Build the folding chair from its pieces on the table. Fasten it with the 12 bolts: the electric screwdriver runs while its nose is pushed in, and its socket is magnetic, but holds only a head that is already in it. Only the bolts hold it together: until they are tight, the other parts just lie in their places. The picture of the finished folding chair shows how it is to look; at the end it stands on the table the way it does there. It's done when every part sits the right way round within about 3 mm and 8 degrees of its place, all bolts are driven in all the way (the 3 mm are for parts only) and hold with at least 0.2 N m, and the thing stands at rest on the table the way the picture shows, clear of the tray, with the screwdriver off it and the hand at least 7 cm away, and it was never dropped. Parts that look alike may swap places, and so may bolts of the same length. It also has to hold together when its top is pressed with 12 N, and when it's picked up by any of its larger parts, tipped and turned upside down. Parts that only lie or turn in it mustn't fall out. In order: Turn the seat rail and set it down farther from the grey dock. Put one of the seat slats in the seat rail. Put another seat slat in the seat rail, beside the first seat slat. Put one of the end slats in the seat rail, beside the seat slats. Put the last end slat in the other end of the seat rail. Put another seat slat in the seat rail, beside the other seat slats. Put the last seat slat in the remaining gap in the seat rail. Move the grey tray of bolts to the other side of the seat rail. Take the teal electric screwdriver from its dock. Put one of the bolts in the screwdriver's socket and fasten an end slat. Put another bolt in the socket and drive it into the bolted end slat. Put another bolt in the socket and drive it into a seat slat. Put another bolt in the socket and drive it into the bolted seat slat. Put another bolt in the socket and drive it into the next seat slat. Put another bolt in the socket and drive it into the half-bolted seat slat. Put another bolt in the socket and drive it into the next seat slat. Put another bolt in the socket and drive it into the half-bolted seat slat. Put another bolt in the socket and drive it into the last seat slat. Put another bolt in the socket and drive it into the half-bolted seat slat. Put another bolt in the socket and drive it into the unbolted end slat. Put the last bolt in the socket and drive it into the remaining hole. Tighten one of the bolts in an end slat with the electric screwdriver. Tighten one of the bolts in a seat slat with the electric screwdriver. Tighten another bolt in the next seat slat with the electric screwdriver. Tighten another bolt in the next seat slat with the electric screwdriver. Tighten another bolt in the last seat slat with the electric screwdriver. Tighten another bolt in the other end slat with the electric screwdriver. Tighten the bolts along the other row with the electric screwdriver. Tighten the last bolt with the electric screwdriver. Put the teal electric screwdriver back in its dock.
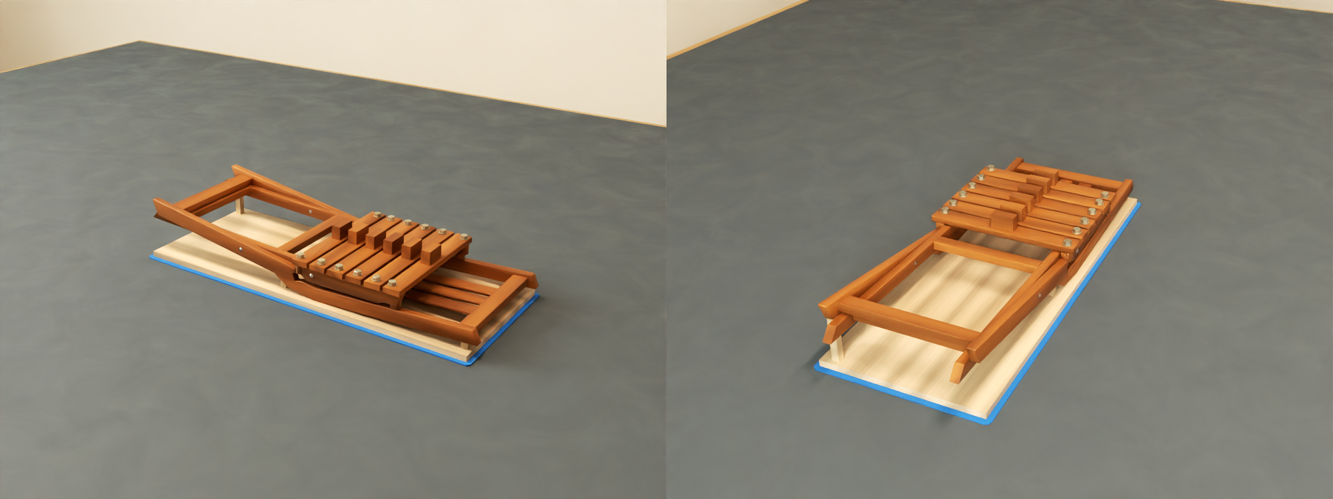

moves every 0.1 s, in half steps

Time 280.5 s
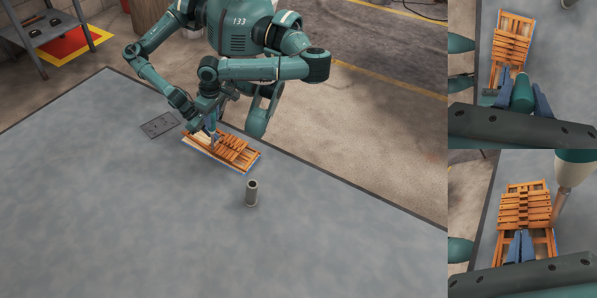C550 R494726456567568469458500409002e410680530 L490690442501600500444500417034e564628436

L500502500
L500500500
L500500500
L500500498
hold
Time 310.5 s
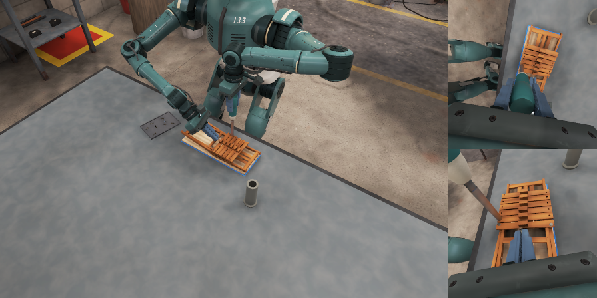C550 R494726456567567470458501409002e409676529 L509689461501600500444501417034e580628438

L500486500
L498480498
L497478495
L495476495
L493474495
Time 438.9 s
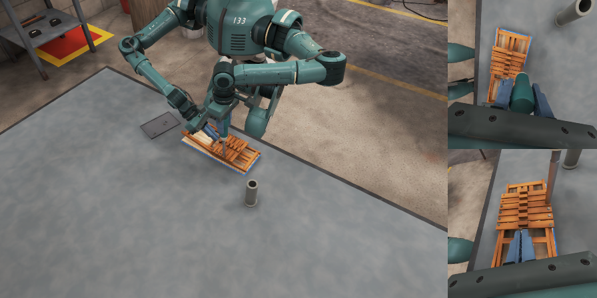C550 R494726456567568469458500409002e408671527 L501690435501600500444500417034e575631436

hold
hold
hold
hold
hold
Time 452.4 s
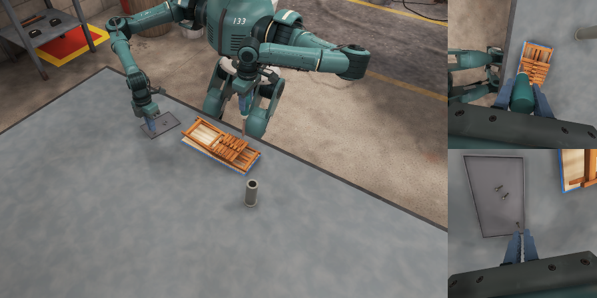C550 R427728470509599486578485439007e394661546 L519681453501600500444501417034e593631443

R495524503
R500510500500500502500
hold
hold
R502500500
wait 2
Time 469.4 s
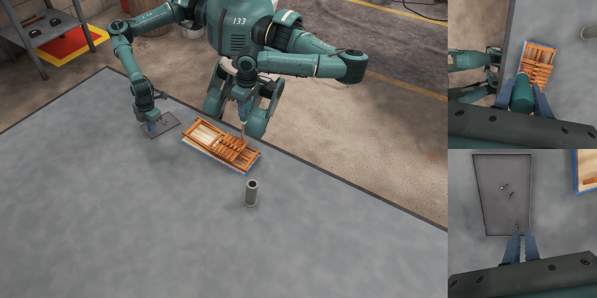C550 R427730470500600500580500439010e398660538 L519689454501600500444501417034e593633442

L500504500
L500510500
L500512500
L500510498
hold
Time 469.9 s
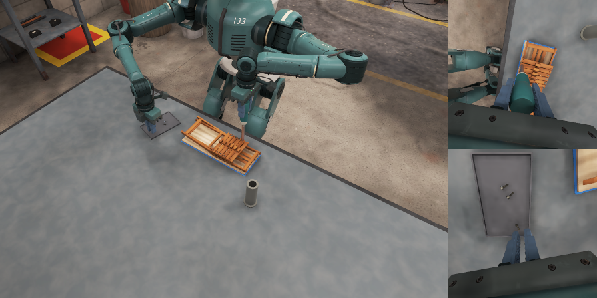C550 R427730470500600500580500439010e398660538 L519690454501600500444501417034e593634442

hold
L500508500
hold
L500508500
hold
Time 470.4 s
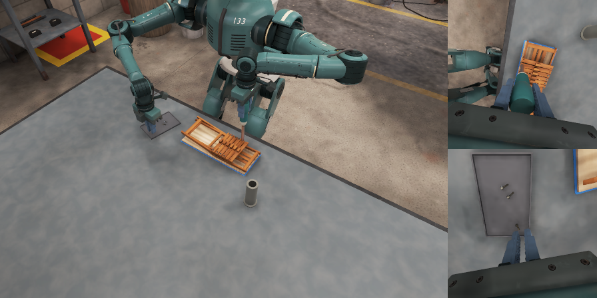C550 R427730470500600500580500439010e398660538 L519690454501600500444501417034e593634442

hold
hold
L500508500
hold
hold
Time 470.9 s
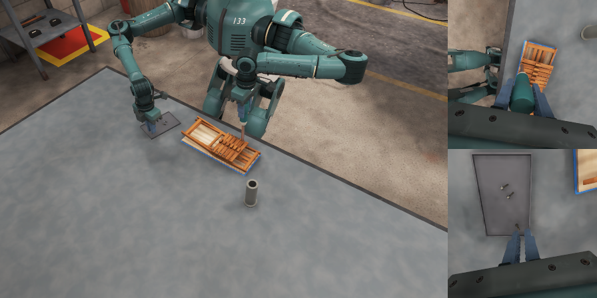C550 R427730470500600500580500439010e398660538 L519690454501600500444501417034e593634441

L500508498
hold
hold
L500508500
hold
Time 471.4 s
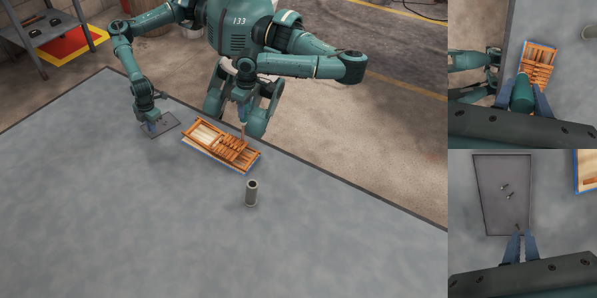C550 R427730470500600500580500439010e398660538 L519690454501600501444501417034e593634441

L500506500
L500502500
L500500500
L500500498
hold
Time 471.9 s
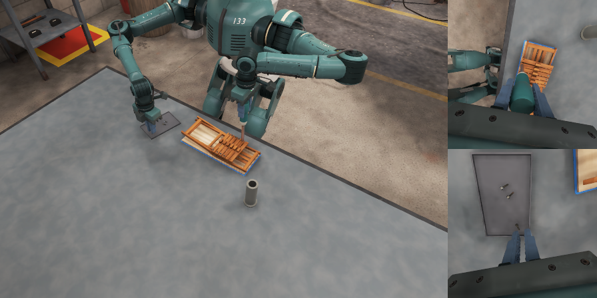C550 R427730470500600500580500439010e398660538 L519690454501600500444501417034e593634442

hold
L500502500
hold
hold
hold
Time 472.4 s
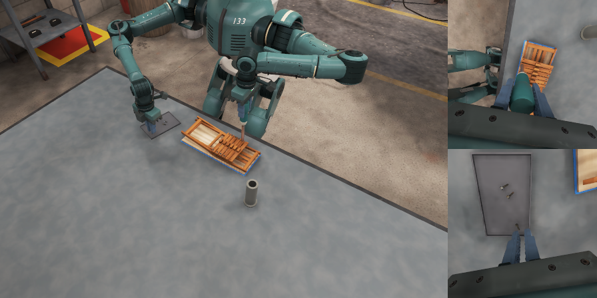C550 R427730470500600500580500439010e398660538 L519690454501600501444501417034e593634442

hold
hold
hold
hold
hold
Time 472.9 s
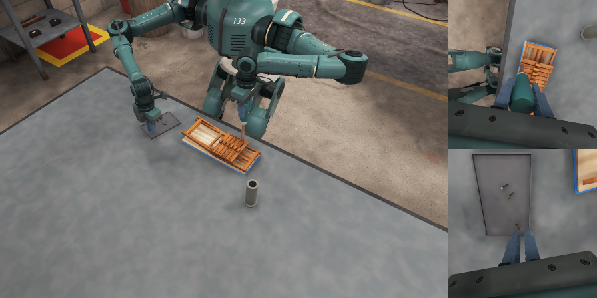C550 R427730470500600500579500439010e398660538 L519690454501600501444501417034e593634442

hold
hold
hold
hold
hold
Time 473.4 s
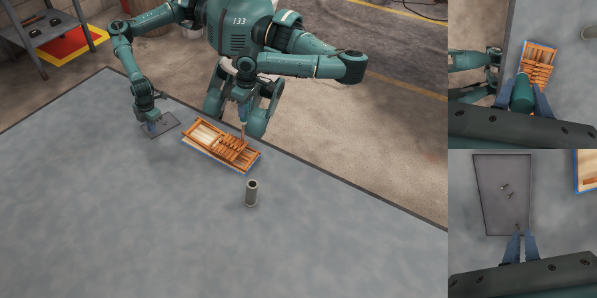C550 R427730470500600500580500439010e398660538 L519690454501600501444501417034e593634442

hold
hold
hold
hold
hold
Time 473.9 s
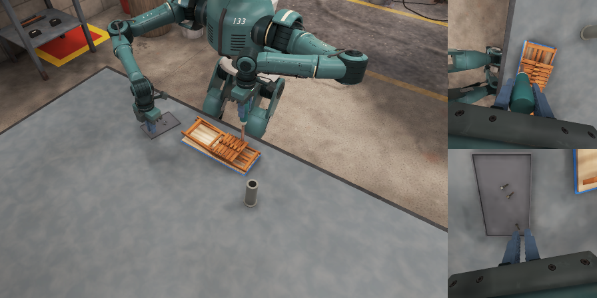C550 R427730470500600500580500439010e398660538 L519690454501600501444501417034e593634442

hold
hold
hold
hold
hold
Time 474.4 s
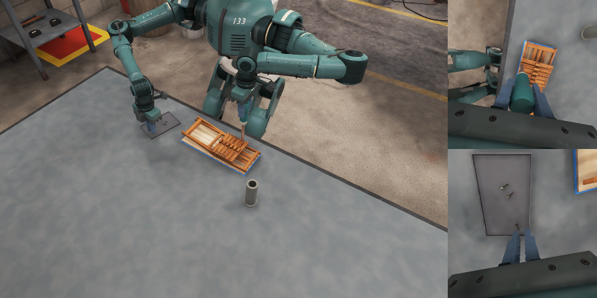C550 R427730470500600500580500439010e398660538 L519690454501600501444501417034e593634442

hold
hold
hold
hold
hold
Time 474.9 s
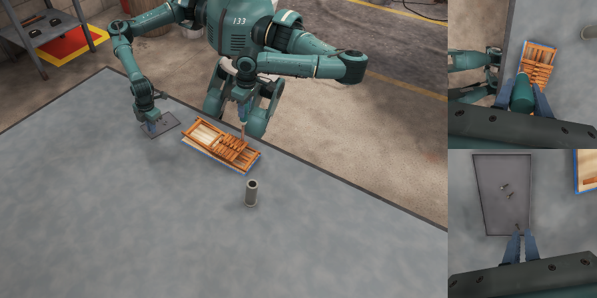C550 R427730470500600500580500439010e398660538 L519690454501600501444501417034e593634442

hold
hold
hold
hold
hold
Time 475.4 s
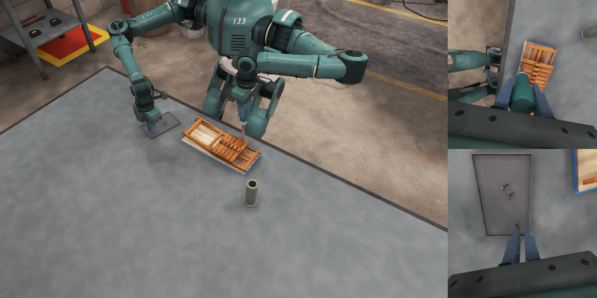C550 R427730470500600500580500439010e398660538 L519690454501600501444501417034e593634442

hold
hold
hold
hold
hold
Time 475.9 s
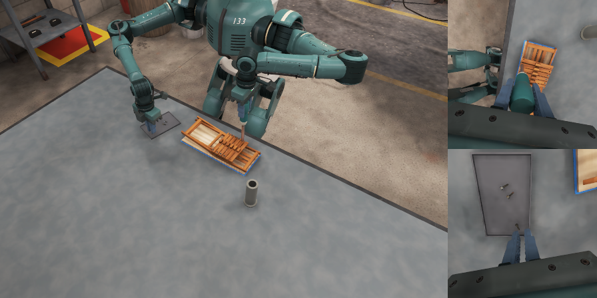C550 R427730470500600500580500439010e398660538 L519690454501600501444501417034e593634442

hold
hold
hold
hold
hold
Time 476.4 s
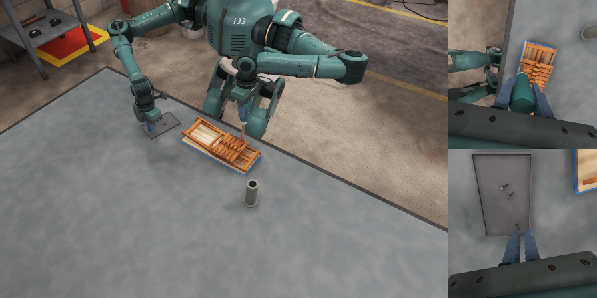C550 R427730470500600500580500439010e398660538 L519690454501600501444501417034e593634442

hold
hold
hold
hold
hold
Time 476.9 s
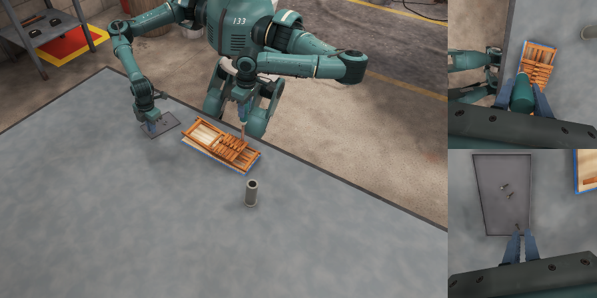C550 R427730470500600500580500439010e398660538 L519690454501600500444501417034e593634442

hold
hold
hold
hold
hold
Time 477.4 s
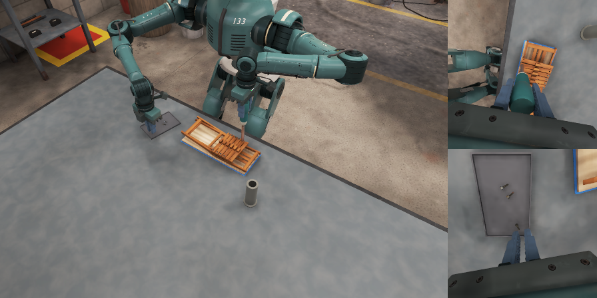C550 R427730470500600500580500439010e398660538 L519690454501600500444501417034e593634442

hold
hold
hold
hold
hold
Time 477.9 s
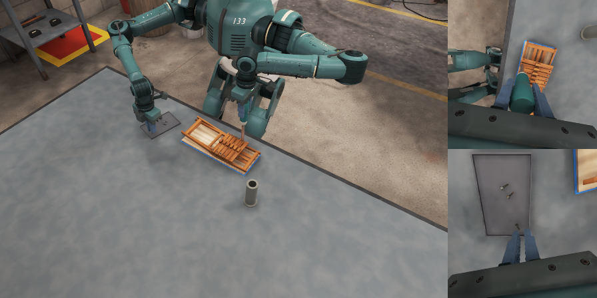C550 R427730470500600500580500439010e398660538 L519690454501600501444501417034e593634442

hold
hold
hold
hold
hold
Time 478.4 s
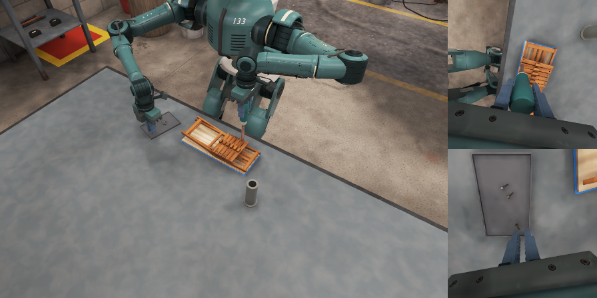C550 R427730470500600500580500439010e398660538 L519690454501600501444501417034e593634442

hold
hold
hold
hold
hold
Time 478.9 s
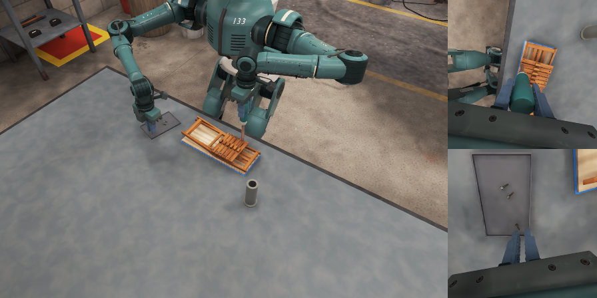C550 R427730470500600500580500439010e398660538 L519690454501600500444501417034e593634442

hold
R498500502500504500500
R495502503500510500500
R493502503500514500500
R493502503500514500500
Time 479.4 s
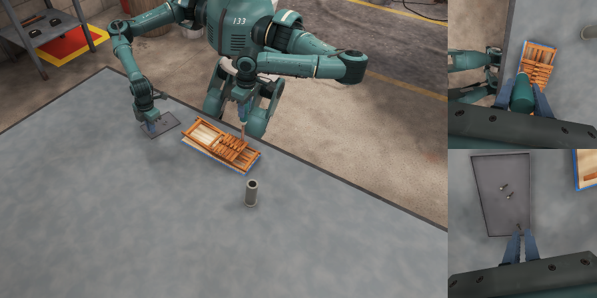C550 R426730471500600500576500435010e398660539 L519690454501600500444501417034e593634442

R493502503500512500500
R495502503500510500500
R498502502500508500500
hold
hold
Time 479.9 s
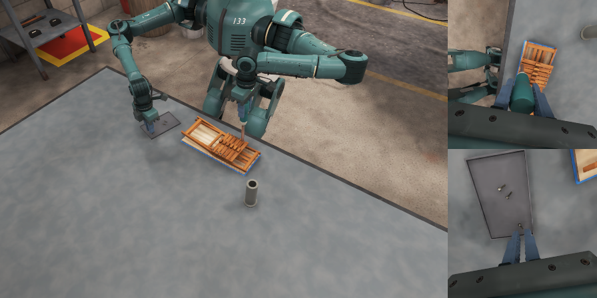C550 R425730472500600500570500429010e397661540 L519690454501600500444501417034e593634442

hold
hold
hold
hold
hold
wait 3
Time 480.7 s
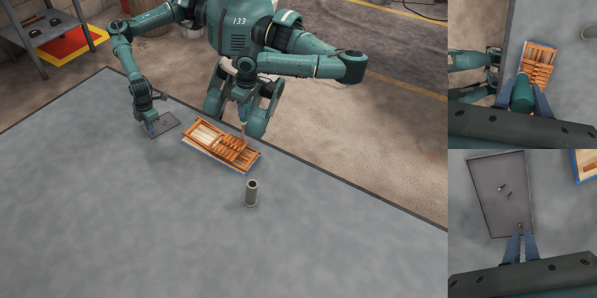C550 R425730472500600500570500429010e397661540 L519690454501600501444501417034e593634442

hold
hold
hold
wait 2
R500504500
R500510502
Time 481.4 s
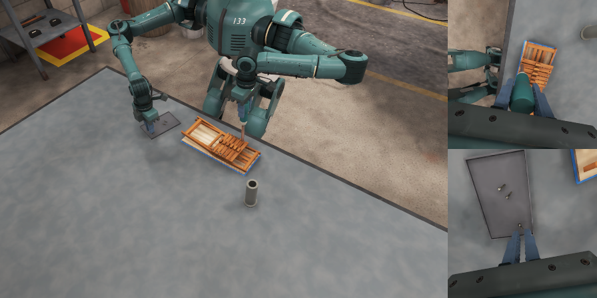C550 R425731472500600500570500429010e397661540 L519690454501600500444501417034e593634442

R500518502
R500522500
R500520500
R500516500
R500512500
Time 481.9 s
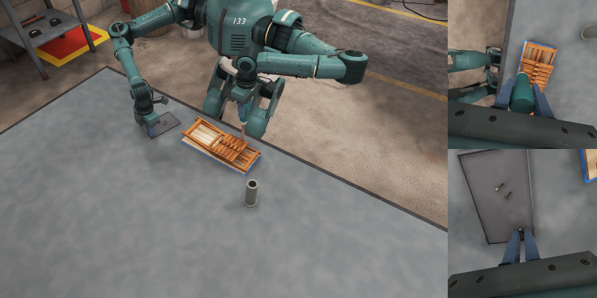C550 R425736472500600500570500429010e398663539 L519690454501600500444501417034e593634442

hold
R500502500
R500502500500500500490
hold
hold
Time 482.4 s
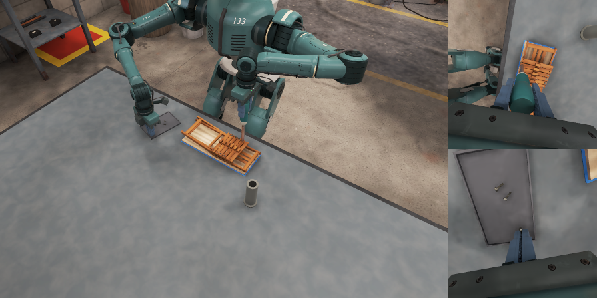C550 R425736472500600500570500429002e398663539 L519690454501600500444501417034e593634442

hold
hold
hold
hold
hold
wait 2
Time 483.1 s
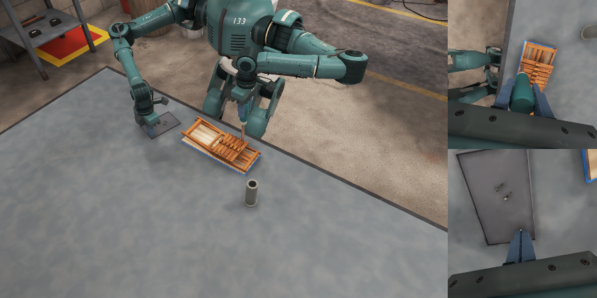C550 R425736472500600500570500429002e398663539 L519690454501600500444501417034e593634442

hold
hold
R500500500
R500494500
R502486498
R509470497500504498500
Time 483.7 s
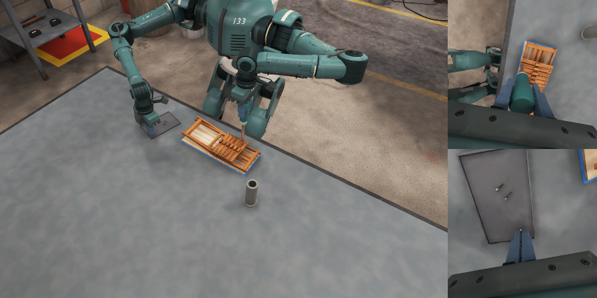C550 R425734472500600500570500429002e398663539 L519690454501600500444501417034e593634442

R519456495499510494500
R534442494496518489500
R548436490495526483500
R567440487494536477500
R582450484493544468500
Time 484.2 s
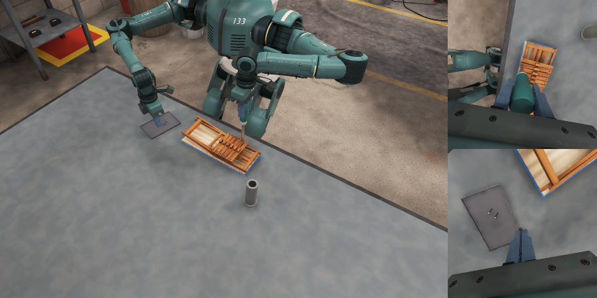C550 R438719469514599494551488415002e397659540 L519690454501600500444501417034e593634442

R595464480494550462500
R603478477499552459500
R612488477502556456500
R614494477504556452500e514534488
R612500477509554451500
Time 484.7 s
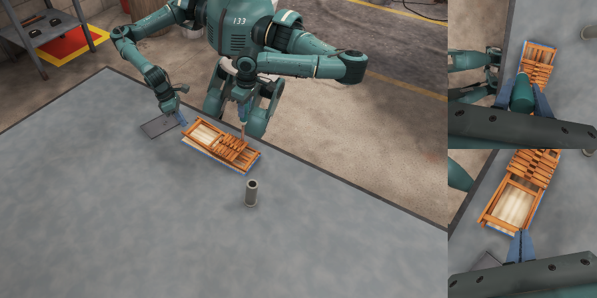C550 R466715464544587480498479402002e399665537 L519690454501600500444501417034e593634442

R607510478512550451500
R601520479512544453500
R591528479511536457500
R574534480510526467500
R558538482508518477500
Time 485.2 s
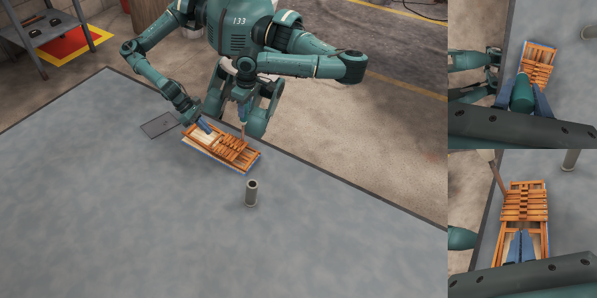C550 R489721458565570471462497408002e407679534 L519690454501600501444501417034e593634442

R539536486504510489500
R524530488503504496500
R512522492
R505516497500500500500
R500510500
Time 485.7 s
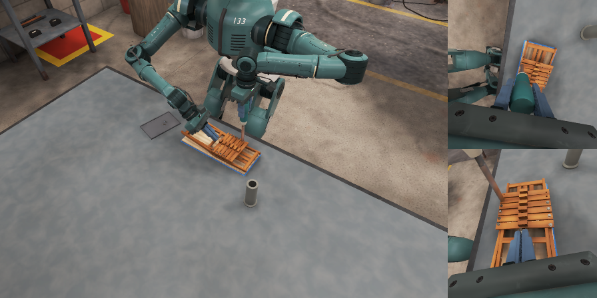C550 R494726456567568470459500409002e411684532 L519690454501600500444501417034e593634442

hold
hold
hold
hold
hold
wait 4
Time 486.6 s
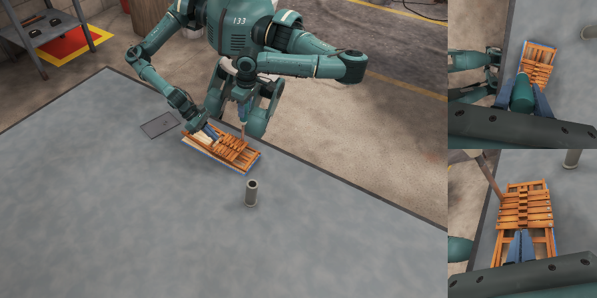C550 R494726456567568470459500409002e411684532 L519690454501600500444501417034e593634442

L500500498
L500496498
L500490498
L498482500
L496476499
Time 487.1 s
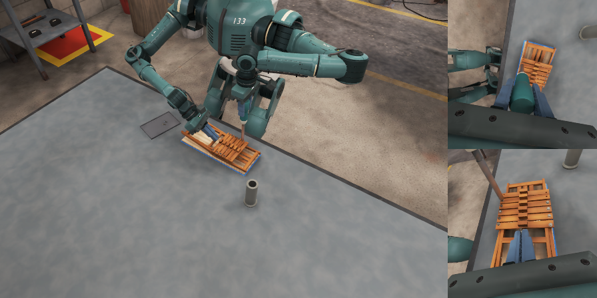C550 R494726456567568470459500409002e411684532 L519687453501600500444501417034e593633442

L494474497
L493474495
R498506502 L491472494
R498500502 L490472496
R492492501500500500500 L489472494
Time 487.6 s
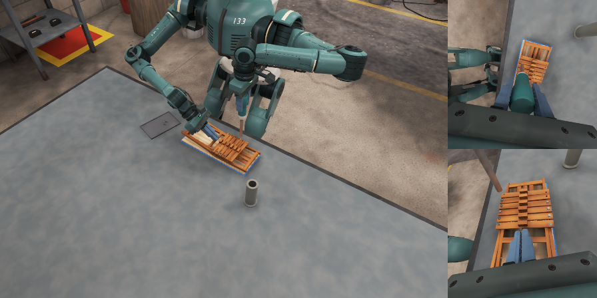C550 R494726456567568470459500409002e411684532 L517681452501600500444501417034e591631441

R486476498 L485472491
R477464492497500493500 L476472486
R471460483494500487500 L465474478e466478494
R464466473491500480500 L449474469
R457470464488500474500 L432472460
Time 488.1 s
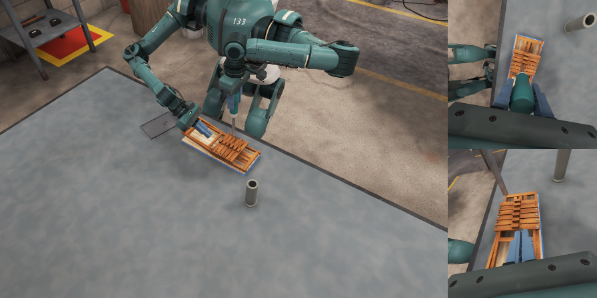C550 R487717452573559467459500409002e409684534 L507674447501600501444501417034e583626440

R452476459485500467500 L419472453
R453480457482500464500 L413472450
R455482458482500464500 L415474451e416480496
R459482458484500465500 L420476456
R468484462487500469500 L429482463
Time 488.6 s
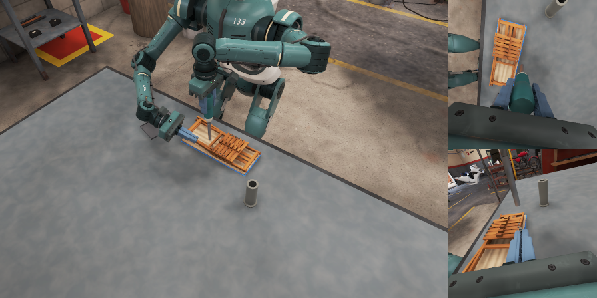C550 R475712441588528461459500409002e414694537 L486667434501600501444501417034e562621438

R483486467490502478500 L443490476
R499488469493502484500 L460496487
R512492476495500491500 L476500496
R517494483 L490502500
R514496488 L496500501
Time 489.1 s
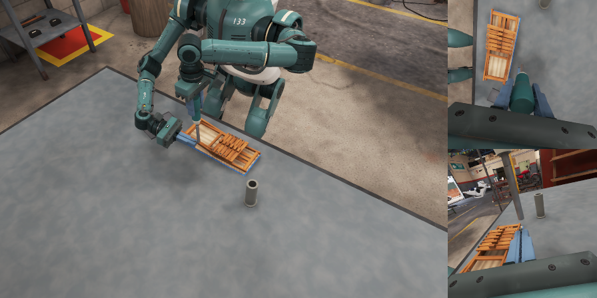C550 R476710435590517460459500409002e421696532 L478667432501600500444501417034e552621438

R510498492
hold
hold
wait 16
L500500502
L497502506
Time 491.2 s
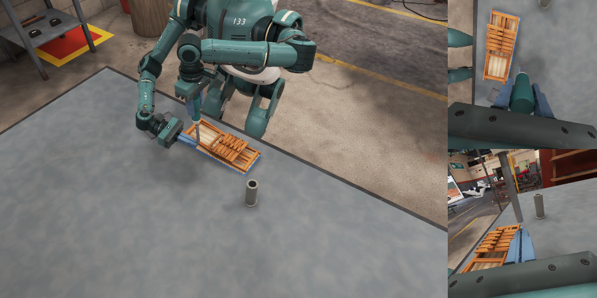C550 R477710434590518460459500409002e422696531 L478667432501600500444501417034e552621438

L493502507
L491502507
L493502505
L495502503
L498504502
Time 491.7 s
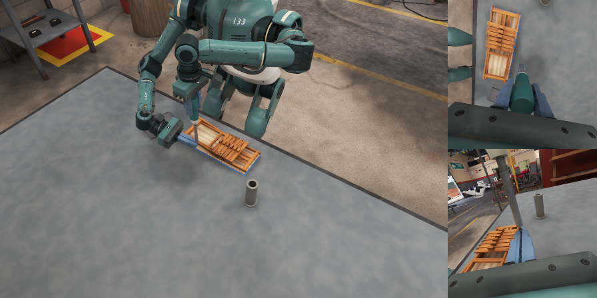C550 R477710434590518460459500409002e422696531 L476668433501600500444501417034e551621438

L500504502
L500504500
L500504500
hold
hold
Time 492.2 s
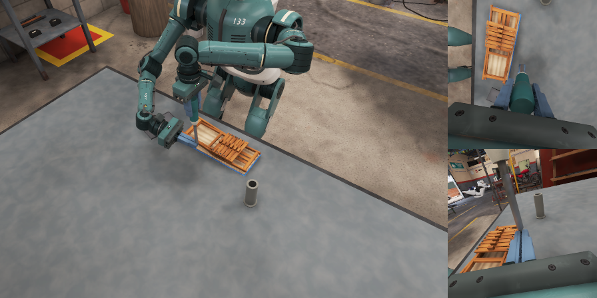C550 R477710434590518460459500409002e422696531 L476669434501600500444500417034e551622438

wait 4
L500502500
L500504500
L500506500
L500508500
hold
L500506502
